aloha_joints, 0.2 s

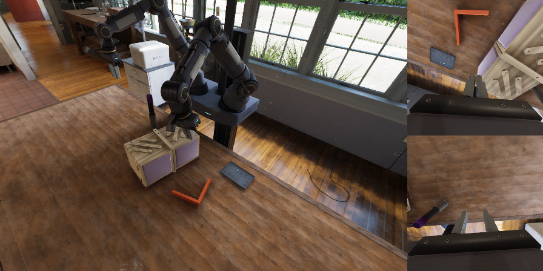R joints 20 18 3 86 -21 71 -11, 452 -400 291, 0 0 -100, 0 -100 0, 36. L joints -39 54 -61 79 20 80 0, 491 209 229, -25 5 -97, 26 -96 -12, 6. Torso joints 535. Base. Camera 900 605 725, -59 -47 -65, -65 76 5
[-0.675, 0.945, -1.068, 1.387, 0.351, 1.391, -0.004, 0.06, 0.348, 0.317, 0.060, 1.497, -0.372, 1.243, -0.189, 0.33, 0.535, 0.000, 0.000, 0.000]

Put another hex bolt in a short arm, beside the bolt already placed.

[-0.754, 0.968, -1.080, 1.345, 0.394, 1.298, 0.116, 0.00, 0.348, 0.318, 0.060, 1.498, -0.371, 1.241, -0.189, 0.33, 0.536, 0.000, 0.000, 0.000]
